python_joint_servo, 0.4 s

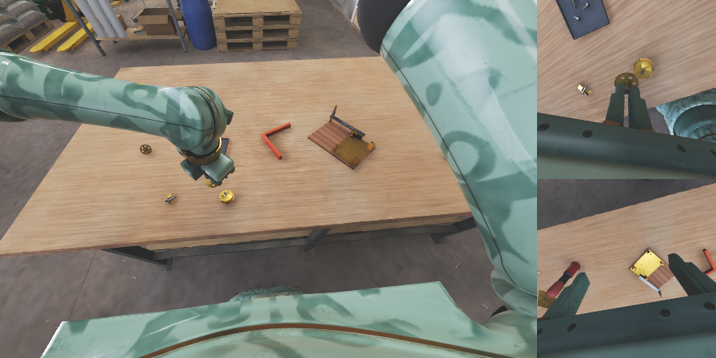R joints 120 -22 67 104 4 150 28, 403 -409 381, 0 0 -100, 0 100 0, 110. L joints 113 28 -106 123 114 -103 86, 431 112 137, 18 15 -97, -65 -73 -23, 8. Torso joints 244. Base. Camera 177 -6 504, 54 -5 -84, -9 -100 0
right.servo_j([2.090, -0.384, 1.172, 1.806, 0.064, 2.610, 0.497])
right.gripper.move(0.110)
left.servo_j([1.966, 0.483, -1.845, 2.143, 1.995, -1.798, 1.493])
left.gripper.move(0.008)
torso.move(0.244)
base.move(0.000, 0.000, 0.000)

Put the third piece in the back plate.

right.servo_j([2.089, -0.381, 1.173, 1.805, 0.066, 2.610, 0.496])
left.servo_j([1.967, 0.480, -1.845, 2.141, 1.996, -1.799, 1.495])
left.gripper.move(0.000)
base.move(0.000, -0.115, 0.000)
